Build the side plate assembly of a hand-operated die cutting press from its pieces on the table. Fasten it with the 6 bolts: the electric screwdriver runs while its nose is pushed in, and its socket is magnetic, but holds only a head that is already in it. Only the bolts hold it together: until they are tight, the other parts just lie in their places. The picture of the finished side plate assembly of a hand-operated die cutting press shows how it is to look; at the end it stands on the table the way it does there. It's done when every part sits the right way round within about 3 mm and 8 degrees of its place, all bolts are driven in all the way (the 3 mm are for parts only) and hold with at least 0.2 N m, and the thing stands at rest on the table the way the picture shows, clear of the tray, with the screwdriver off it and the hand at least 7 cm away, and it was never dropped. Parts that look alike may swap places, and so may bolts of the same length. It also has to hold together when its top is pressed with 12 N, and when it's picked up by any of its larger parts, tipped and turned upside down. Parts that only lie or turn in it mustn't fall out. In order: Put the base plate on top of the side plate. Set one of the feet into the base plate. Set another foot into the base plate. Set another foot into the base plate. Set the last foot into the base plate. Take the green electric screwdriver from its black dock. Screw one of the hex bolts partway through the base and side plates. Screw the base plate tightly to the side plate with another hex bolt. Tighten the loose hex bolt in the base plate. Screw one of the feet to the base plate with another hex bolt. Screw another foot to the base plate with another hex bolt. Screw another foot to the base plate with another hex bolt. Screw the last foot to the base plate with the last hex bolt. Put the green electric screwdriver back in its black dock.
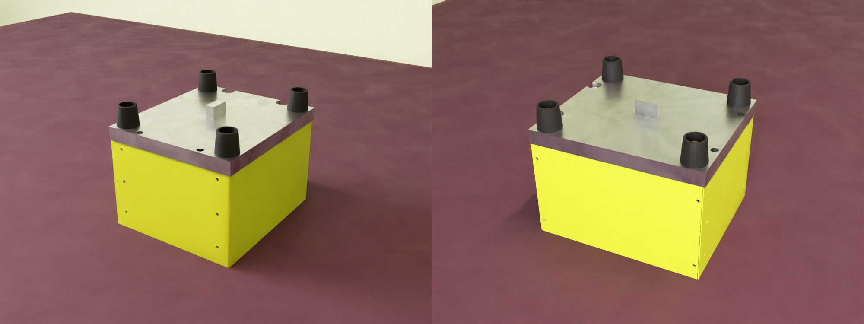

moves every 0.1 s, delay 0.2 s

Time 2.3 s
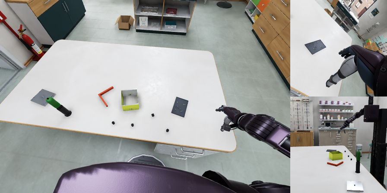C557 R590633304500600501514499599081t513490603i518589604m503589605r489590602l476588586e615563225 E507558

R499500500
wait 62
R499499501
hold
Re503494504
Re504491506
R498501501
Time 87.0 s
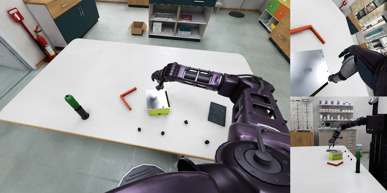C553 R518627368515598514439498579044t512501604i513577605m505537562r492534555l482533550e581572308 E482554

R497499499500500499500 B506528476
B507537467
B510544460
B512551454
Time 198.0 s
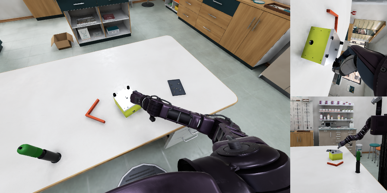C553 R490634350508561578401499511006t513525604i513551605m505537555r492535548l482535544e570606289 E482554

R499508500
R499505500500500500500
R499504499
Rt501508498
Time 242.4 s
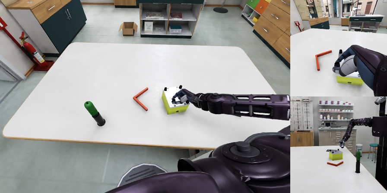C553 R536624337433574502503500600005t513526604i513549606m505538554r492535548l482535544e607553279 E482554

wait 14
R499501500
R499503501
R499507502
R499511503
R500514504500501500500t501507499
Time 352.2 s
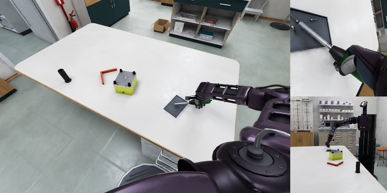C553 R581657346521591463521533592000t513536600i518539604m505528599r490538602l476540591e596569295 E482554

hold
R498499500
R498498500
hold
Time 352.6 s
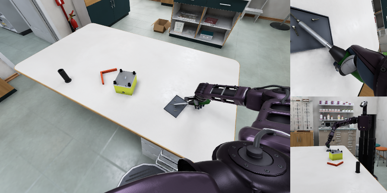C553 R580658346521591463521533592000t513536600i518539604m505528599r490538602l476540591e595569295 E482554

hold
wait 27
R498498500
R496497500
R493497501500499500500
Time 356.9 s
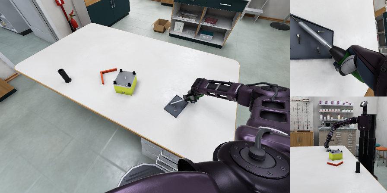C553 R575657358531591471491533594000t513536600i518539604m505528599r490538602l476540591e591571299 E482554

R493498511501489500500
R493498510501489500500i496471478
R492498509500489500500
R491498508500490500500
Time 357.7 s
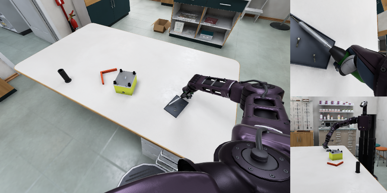C553 R570657365538591481466533588000t513536600i518539604m505528599r490538602l476540591e587573303 E482554

R491498500500494500500
R492498502500494501500
R493498503500494501500
R494498503500494500500
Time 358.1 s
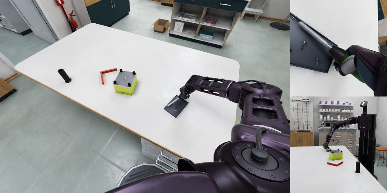C553 R566657365539591484458533585000t513536600i518539604m505528599r490538602l476540590e586573304 E482554

R495498502500495500500
R496497502500496500500
R496497502500497500500
R496498501500498500500
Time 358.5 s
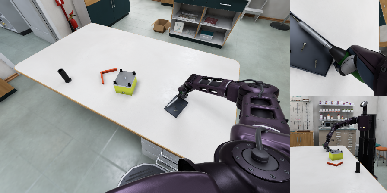C553 R565657367540591487452533581000t513536600i518539604m505528599r490538602l476540590e585574304 E482554

R497498500500498500500
R499498500
hold
hold
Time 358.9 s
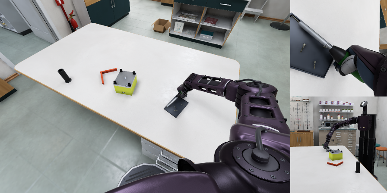C553 R564657368541590488450533580000t513536600i518539604m505528599r490538602l476540590e584574305 E482554

hold
Rl498498500
R499498499
hold
Rl499497499
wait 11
Rl499497499
hold
hold
hold
R498498499
hold
Rl499498500
R498498499
hold
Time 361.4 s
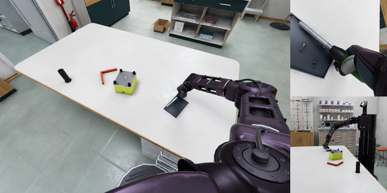C553 R564657368541591488450533580000t513536600i518539604m505528599r490538602l476541591e584574305 E482554

R498498498
Rl500497499
R498499498
hold
R497498498
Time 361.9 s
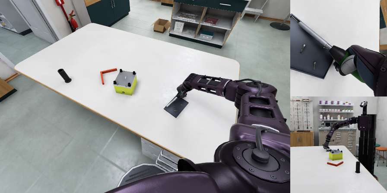C553 R563657368541591488450533580000t513536600i518539604m505528599r490538602l476540591e584574305 E482554

R499498499
hold
hold
hold
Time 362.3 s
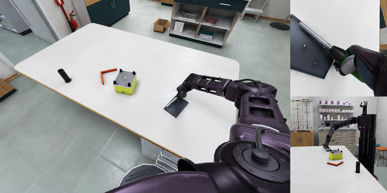C553 R563657368541591488450533580000t513536600i518539604m505528599r490538602l476540591e584574305 E482554

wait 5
R499498499501499501500
R498498499502499501500
R498499500504498503500
R497499500507496505500
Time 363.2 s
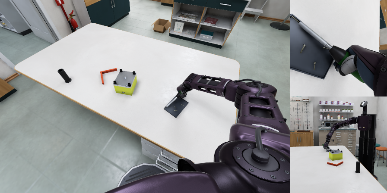C553 R563657368540591489449532580000t513536600i518539604m505528599r490538602l476540591e584574305 E482554

R496499501510494507500
R495498501512494508500
R495498502513494509500
R495498502513493509500
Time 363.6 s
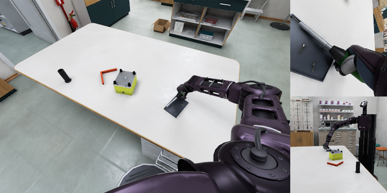C553 R562657369534594500443520580000t513536600i518539604m505528599r490538602l476540591e588574301 E482554

R495499502513493509500
R495498502513493509500
R495497502513493509500
R495497502513493509500
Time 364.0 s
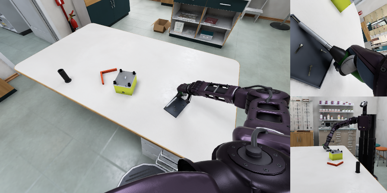C553 R561657371521596519434499575000t513536600i518539604m505528599r490538602l476540591e591575297 E482554

R496497501513493509500
R496497501513493509500
R495497502513493509500
R495497502512494509500
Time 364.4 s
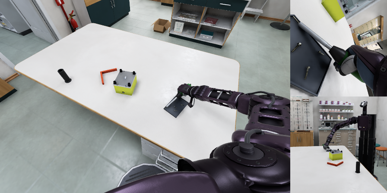C553 R559657373506593537429478566000t513536600i518539604m505528599r490538602l476540591e592579293 E482554

R495497502512494509500
R496497501510495508500
R497498500507497505500
R498499499501500501500
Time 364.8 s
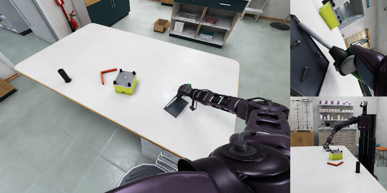C553 R557656374491585552427459554000t513536600i518538604m505528599r490538602l476540591e591583292 E482554

R499499499496503497500
R500500498491505494500
R500501497489507492500
R501501496488508491500
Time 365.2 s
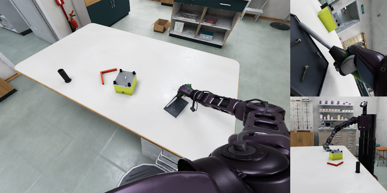C553 R557656374491585552427459555000t513536600i518538604m505528599r490538602l476540591e591582292 E482554

R501500496487508491500
R500500496487508490500
R500500496487508490500
R501500495487507490500
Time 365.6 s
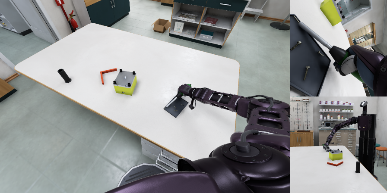C553 R559657373506593537429478567000t513536600i518538604m505528599r490538602l476540591e592578295 E482554

R501499495487507490500
R500499495488508490500
R501499495488508490500
R501499495487507491500
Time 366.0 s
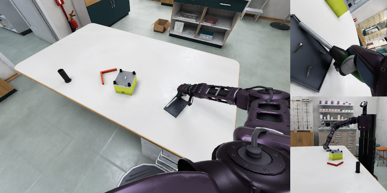C553 R561657371521596519434499575000t513536600i518539604m505528599r490538602l476540591e590573299 E482554

R500498495487507491500
R500498495488507491500
R500497495490506491500
R499497496492505493500
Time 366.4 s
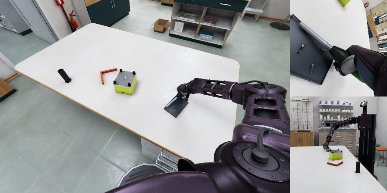C553 R562657369533594500443520580000t513536600i518539604m505528599r490538602l476540591e586572303 E482554

R498497497494503495500
R498498497
hold
hold
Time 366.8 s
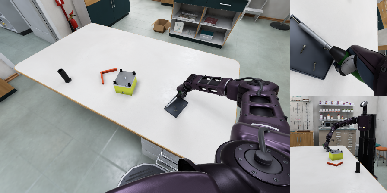C553 R563657368540591489449532580000t513536600i518539604m505528599r490538602l476540591e584572306 E482554

hold
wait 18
R498499499i496471478
hold
R498499499
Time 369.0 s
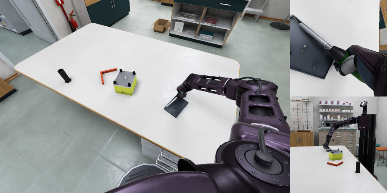C553 R563657367541591488450533580000t513536600i518539604m505528599r490538602l476540591e584572306 E482554

R498499499
hold
R497499498
Rt505525487
R499498499
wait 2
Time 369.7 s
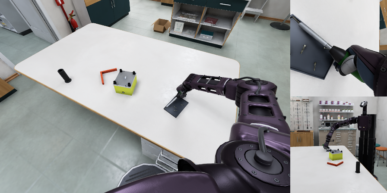C553 R563657368540591488449533580000t513536600i518539604m505528599r490538602l476540591e584572306 E482554

hold
hold
hold
hold
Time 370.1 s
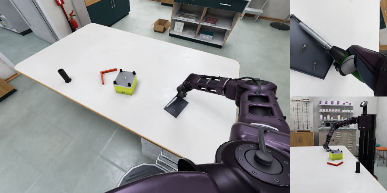C553 R563657368541591488449533580000t513536600i518539604m505528599r490538602l476540591e584572306 E482554

hold
hold
hold
R498499499502500501500
R498499500503499502500
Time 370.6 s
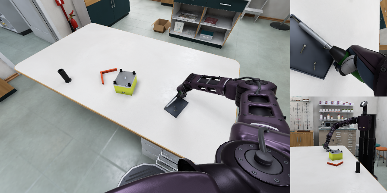C553 R563657368541591488449533580000t513536600i518539604m505528599r490538602l476540591e584572306 E482554

R497499500506497504500
R497498501509495506500
R497499501511494508500
R496499502512494509500
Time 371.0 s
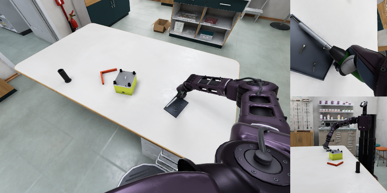C553 R562657368537593494446527580000t513536600i518539604m505528599r490538602l476540591e586572304 E482554

R496499502513494509500
R496498502513493509500
R496498502513493509500
R495498502513493509500
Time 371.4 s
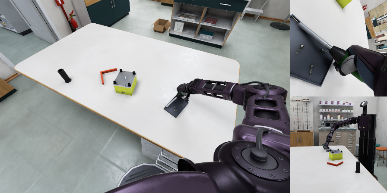C553 R561658370526596512437507577000t513536600i518538604m505528599r490538602l476540591e589573300 E482554

R496498502513493509500
R496498501513493509500
R495498501513494509500
R495498501513494509500
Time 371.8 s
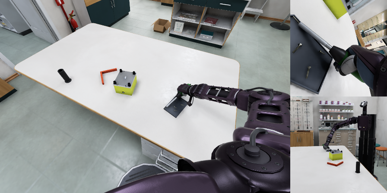C553 R559657372511594531430486570000t513536600i518538604m505528599r490538602l476540591e591577296 E482554

R495498501513493509500
R495498502513493509500
R495497501512495508500
R496497500509496506500
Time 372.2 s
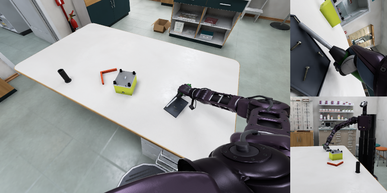C553 R558656374496588547427465559000t513536600i518538604m505528599r490538602l476540591e591582293 E482554

R497498499504499502500
R498500499498502498500
R499500498493505495500
R500500497490506492500
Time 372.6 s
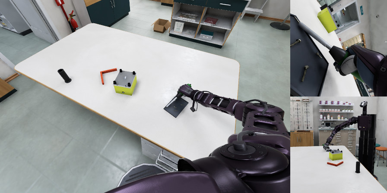C553 R557656375488583554427456552000t513536600i518538603m505528599r490538602l476540591e590584292 E482554

R500500496488507491500
R501501496487508490500
R501501496488508490500
R500501496488508491500
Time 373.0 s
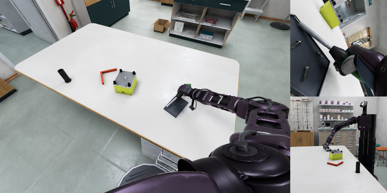C553 R558657373501591542427471563000t513536600i518538603m505528599r490538602l476540591e592579294 E482554

R501500495487508491500
R501500495487508490500
R501500495488507490500
R500500495488507490500
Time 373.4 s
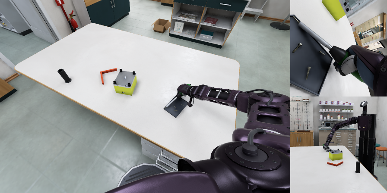C553 R560658372515596525432492573000t513536600i518538603m505528599r490538602l476540591e590574299 E482554

R500500495487507490500
R500500495487508490500
R500499495488507490500
R500498495489506491500
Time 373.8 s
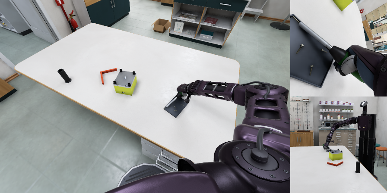C553 R561658370529596507439513578000t513536600i518538603m505528599r490538602l476540591e587572303 E482554

R500498495491505492500
R499498496494504494500
R498498496497502496500
R498498497499501498500
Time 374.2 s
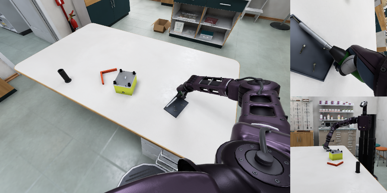C553 R563658368539592491448530580000t513536600i518538603m505528599r490538602l476540591e584572306 E482554

R498499498
hold
hold
hold
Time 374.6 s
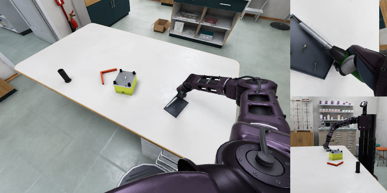C553 R563658367540591488450533580000t513536600i518538603m505528599r490538602l476540591e583572306 E482554

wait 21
R498500499
hold
R497499499
hold
hold
R496499498
hold
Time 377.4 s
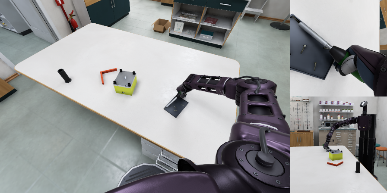C553 R563658368540591488449533580000t513536600i518538603m505528599r490538602l476540591e583572307 E482554

hold
R497499498
hold
R496499498
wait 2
R499498499500500500500
hold
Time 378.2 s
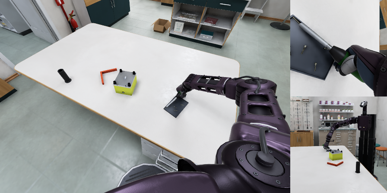C553 R562658367540591488449533580000t513536600i518538603m505528599r490538602l476540591e583572306 E482554

hold
hold
hold
hold
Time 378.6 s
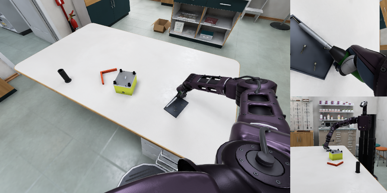C553 R563657368540591488449533580000t513536600i518538603m505528599r490538602l476540591e583572306 E482554

hold
R497500498501500499500
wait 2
R497499499502499501500
R497499499504498502500
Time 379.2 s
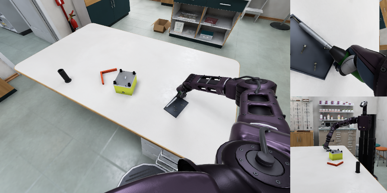C553 R563658367540591488449532580000t513536600i518538603m505528599r490538602l476540591e583572306 E482554

R496499500507496504500
R495500501510495506500
R495500502512494508500
R495500502513494508500
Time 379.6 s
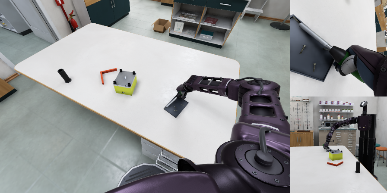C553 R562658369535594498444523580000t513536600i518538603m505528599r490538602l476540591e586572304 E482554

R495499502513494508500
R494499502513493509500
R494498503513493509500
R494498503513494509500
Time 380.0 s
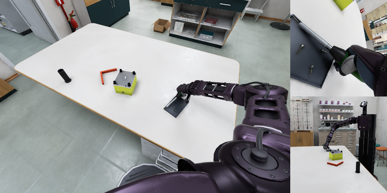C553 R560658371523596516435502576000t513536600i518538603m505528599r490538602l476540591e589573300 E482554

R494498502513494509500
R494498501513494509500
R494497501513494509500
R494498502514494509500
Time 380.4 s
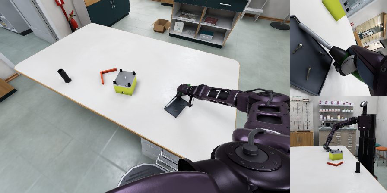C553 R558657372508594534429481568000t512536600i518538603m505528599r490538602l476540591e591577295 E482554

R493497502514494509500
R494497501513494509500
R494498501511495507500
R495499500508497505500
